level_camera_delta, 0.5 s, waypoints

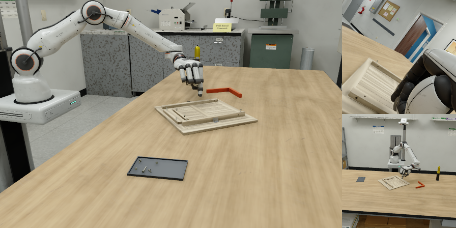R 118 346 1217, 19 85 -50, 30 -53 -79, 0, tips 30 63 114, 24 68 177, 9 62 105, -14 57 94, -31 56 84. Base. Camera 1167, 0 34 94, 100 1 0

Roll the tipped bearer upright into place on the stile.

R496515500499498500500t500500500i500500500m500501501r500500499l500500500 B500500500
